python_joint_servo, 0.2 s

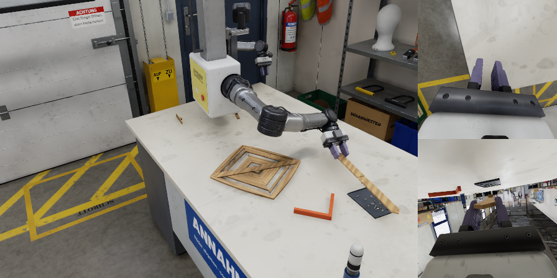R joints 61 101 -77 118 -143 102 118, 295 -683 80, -11 -83 -54, 99 -13 0, 30. L joints 90 67 -87 116 115 -74 -53, 439 255 109, -8 -49 -87, -99 17 0, 20. Torso joints 144. Base. Camera -586 -1645 896, 26 82 -51, 94 -34 -6
right.servo_j([1.064, 1.763, -1.347, 2.065, -2.504, 1.772, 2.060])
right.gripper.move(0.030)
left.servo_j([1.577, 1.163, -1.525, 2.022, 2.005, -1.287, -0.931])
left.gripper.move(0.020)
torso.move(0.144)
base.move(0.000, 0.000, 0.000)

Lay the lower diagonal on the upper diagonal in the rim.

right.servo_j([1.060, 1.782, -1.350, 2.057, -2.506, 1.746, 2.050])
right.gripper.move(0.000)
left.servo_j([1.577, 1.163, -1.525, 2.023, 2.005, -1.286, -0.930])
